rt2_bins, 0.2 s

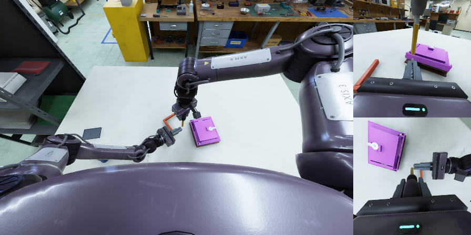R 437 -34 222, 3 2 -100, -57 82 0, 34. L 424 -19 80, 56 -80 -21, -82 -57 0, 2. Base. Head 0 60. Camera 123 0 757, 50 0 -87, 0 -100 0

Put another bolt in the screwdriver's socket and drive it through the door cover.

0 128 128 128 128 128 128 255 130 124 128 128 128 128 255 128 128 128 128 128
